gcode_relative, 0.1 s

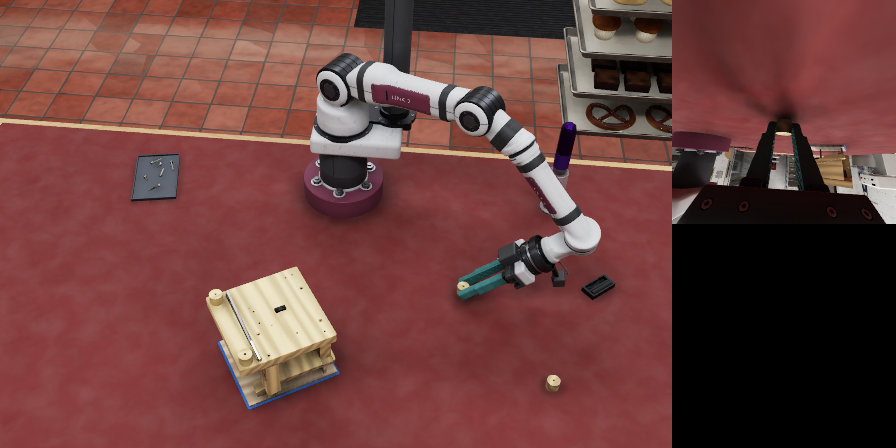R 264 266 20, 1 -76 -65, 100 0 1, 22. Camera 1340 169 1224, -71 -10 -70, -13 99 -1

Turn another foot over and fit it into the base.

G91 G1 X1.1 Y0.4 Z9.1 A2.1 B0.8 C0.5 S0.0
